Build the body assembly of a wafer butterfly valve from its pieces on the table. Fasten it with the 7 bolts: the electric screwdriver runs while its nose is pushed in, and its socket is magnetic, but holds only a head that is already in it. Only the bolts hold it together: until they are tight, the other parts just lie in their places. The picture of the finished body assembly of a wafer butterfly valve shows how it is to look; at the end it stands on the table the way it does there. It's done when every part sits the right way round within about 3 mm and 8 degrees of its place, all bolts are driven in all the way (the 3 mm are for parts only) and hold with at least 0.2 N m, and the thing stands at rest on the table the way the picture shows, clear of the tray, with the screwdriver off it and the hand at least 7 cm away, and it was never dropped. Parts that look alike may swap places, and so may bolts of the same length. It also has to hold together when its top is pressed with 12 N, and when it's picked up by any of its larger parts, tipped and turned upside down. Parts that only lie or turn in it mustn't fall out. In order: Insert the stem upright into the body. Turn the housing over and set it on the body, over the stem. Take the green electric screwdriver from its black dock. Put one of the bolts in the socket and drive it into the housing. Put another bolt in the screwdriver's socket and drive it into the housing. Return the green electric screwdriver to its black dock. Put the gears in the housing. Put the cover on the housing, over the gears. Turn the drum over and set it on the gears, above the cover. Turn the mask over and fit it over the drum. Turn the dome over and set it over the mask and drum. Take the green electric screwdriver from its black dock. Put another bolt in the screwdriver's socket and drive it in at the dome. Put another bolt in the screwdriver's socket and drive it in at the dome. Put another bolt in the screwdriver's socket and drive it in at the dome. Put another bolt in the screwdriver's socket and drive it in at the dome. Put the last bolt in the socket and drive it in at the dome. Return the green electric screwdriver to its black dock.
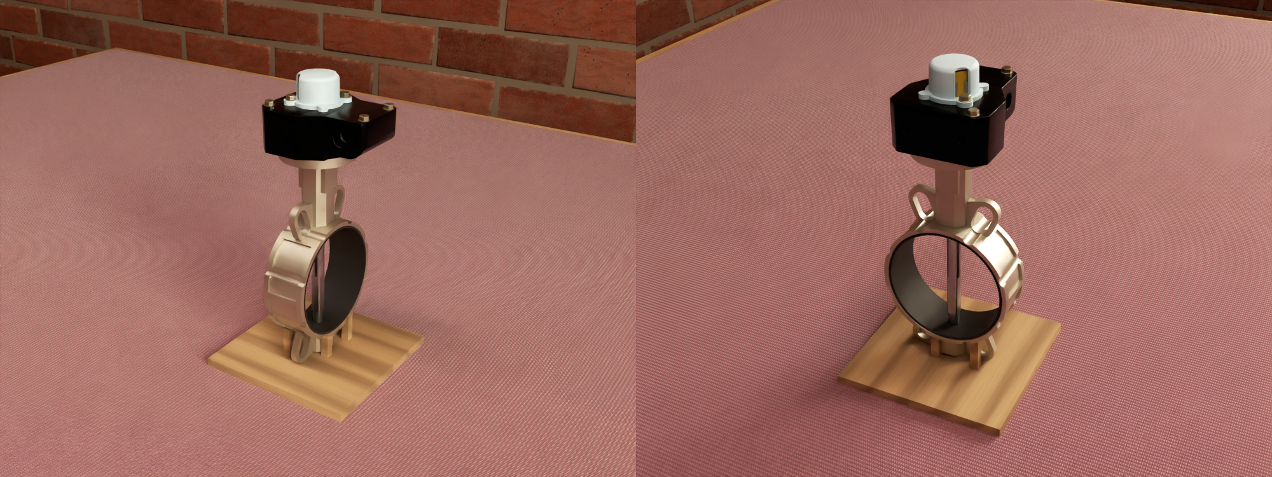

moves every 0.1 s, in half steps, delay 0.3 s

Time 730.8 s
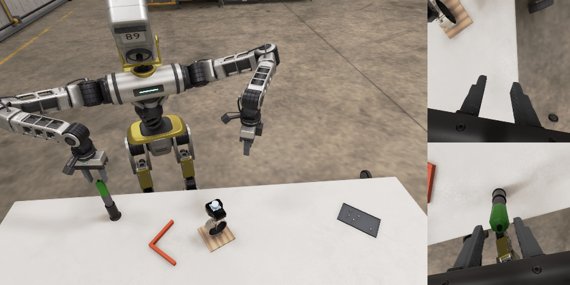C541 R387680405500600499400500498044e318613423 L526662425499600500527500596037e549601494

R500522503500498500503
R500522500
R500520500500500500496
R500520500
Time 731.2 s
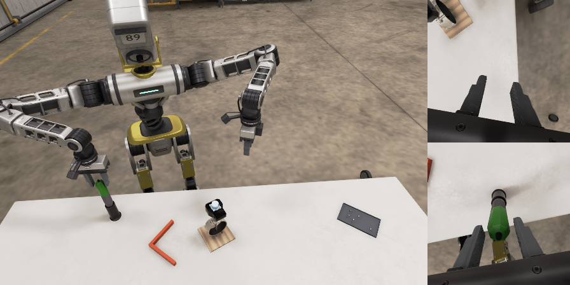C541 R387685405500600499400500494044e319614422 L526662425499600500527500596037e548602494

R500520500
R500520500
R500520500
R500520500
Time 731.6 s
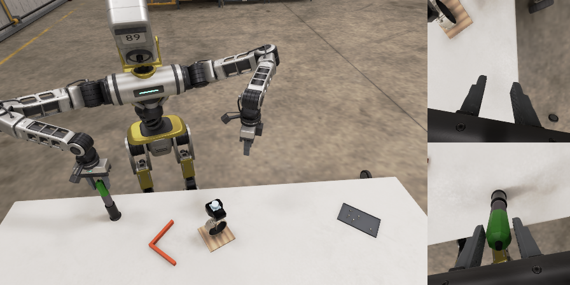C541 R387690405500600499400500493041e319616421 L526662425499600500527500596037e548602494

R499518498e499516498
R499516498
R500514500
hold
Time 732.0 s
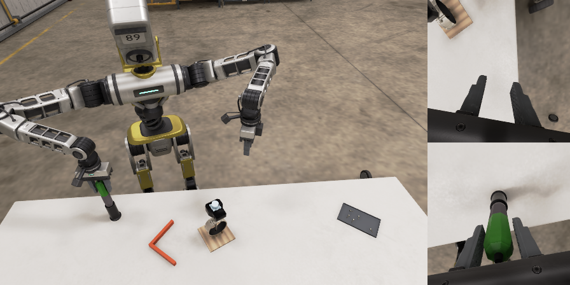C541 R387695405500600499400500493041e320618420 L526662425499600500527500596037e548602494

hold
R500500500500500500460
hold
hold
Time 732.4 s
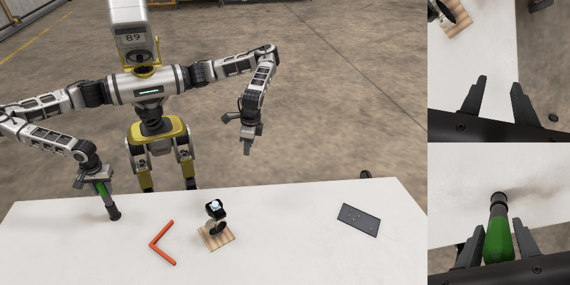C541 R387697405500600499400500493041e320619420 L526662425499600500527500596037e548602494

hold
hold
hold
hold
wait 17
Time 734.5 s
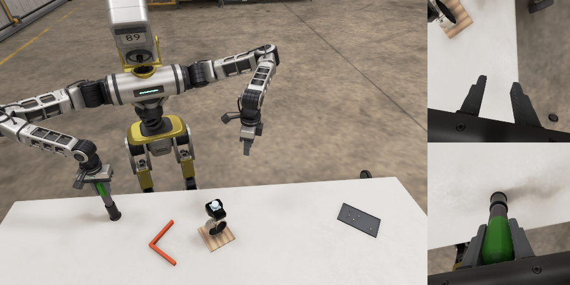C541 R387697405500600499400499493030e320619420 L526662425499600500527500596037e548602494

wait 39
R500496500
R501486502
R501470502
R500454500
R500442500
R500430500
R500424500
